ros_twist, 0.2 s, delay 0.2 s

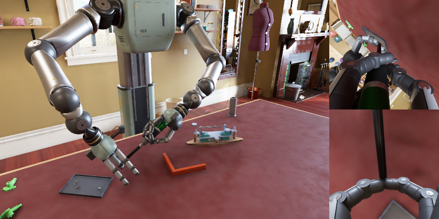R 474 -354 798, 0 50 -87, 100 0 0, 0, tips 0 -7 128, 23 92 137, 0 5 130, -23 92 137. L 480 -225 866, 2 -86 -51, 67 39 -63, 22, tips 0 10 145, 23 5 140, 0 -30 149, -23 3 142. Base. Camera 1122 -569 1256, -79 50 -35, 54 84 -2

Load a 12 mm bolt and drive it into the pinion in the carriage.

right_twist: {linear: {x: 0.000, y: 0.000, z: 0.000}, angular: {x: 0.00, y: 0.00, z: 0.00}}
right_gripper: {position: 0.000}
right_thumb: {thumb_x: 0.000, thumb_y: -0.009, thumb_z: 0.010}
right_index: {index_x: 0.000, index_y: 0.000, index_z: 0.000}
right_middle: {middle_x: 0.000, middle_y: 0.016, middle_z: 0.011}
right_ring: {ring_x: 0.000, ring_y: 0.000, ring_z: 0.000}
left_twist: {linear: {x: 0.000, y: 0.000, z: 0.000}, angular: {x: 0.00, y: 0.00, z: 0.00}}
left_gripper: {position: 0.007}
left_thumb: {thumb_x: 0.000, thumb_y: 0.000, thumb_z: 0.000}
left_index: {index_x: 0.000, index_y: 0.000, index_z: 0.000}
left_middle: {middle_x: 0.000, middle_y: 0.000, middle_z: 0.000}
left_ring: {ring_x: 0.000, ring_y: 0.000, ring_z: 0.000}
cmd_vel: {linear: {x: 0.000, y: 0.000}, angular: {z: 0.00}}
